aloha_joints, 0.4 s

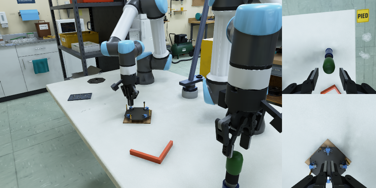R joints 35 21 102 122 90 -149, 452 26 865, -1 0 -100, 8 -100 0, 7. L joints -41 3 104 106 90 44, 523 644 995, 0 -1 -100, 100 -9 0, 52. Camera 917 860 1295, -50 -78 -38, -83 55 -5
[-0.717, 0.053, 1.808, 1.858, 1.568, 0.767, 0.61, 0.619, 0.367, 1.780, 2.131, 1.562, -2.606, 0.08]

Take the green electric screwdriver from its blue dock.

[-0.717, 0.087, 1.888, 1.976, 1.568, 0.767, 0.61, 0.519, 0.300, 1.853, 2.139, 1.557, -2.440, 0.09]
